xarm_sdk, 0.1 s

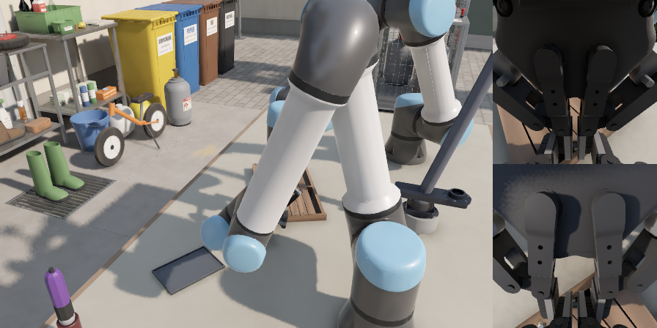R 357 133 812, 1 0 -100, 98 -20 1, 5. L 360 148 808, -19 -92 -34, -98 20 0, 30. Camera 72 1046 1454, 34 -82 -47, -93 -38 -2
right.set_servo_cartesian([357.4, 132.5, 811.9, 179.7, -0.3, 78.5])
right.set_gripper_position(45)
left.set_servo_cartesian([360.5, 147.5, 807.6, -179.4, -70.3, -102.0])
left.set_gripper_position(299)

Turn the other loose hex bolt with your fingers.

right.set_servo_cartesian([356.0, 129.8, 791.9, 179.6, 0.2, 79.7])
right.set_gripper_position(0)
left.set_servo_cartesian([361.1, 147.6, 807.6, -179.6, -70.3, -102.1])
left.set_gripper_position(0)
